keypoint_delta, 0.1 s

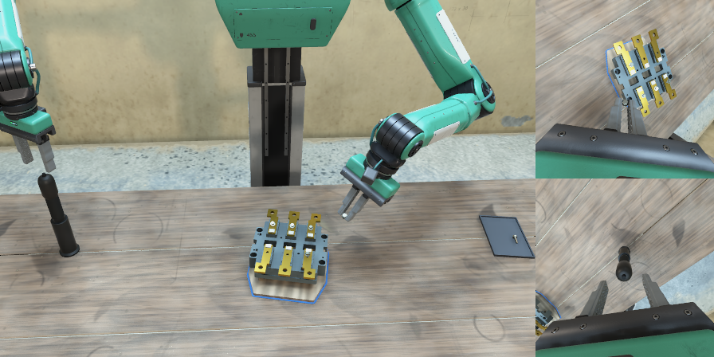R -496 596 867, 0 100 0, -89 0 46, 58. L 172 692 809, -41 91 -3, -69 -29 66, 11. Camera 864, 0 60 80, 100 0 0

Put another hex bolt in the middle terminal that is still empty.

R500500500 L466504483504501507479492513
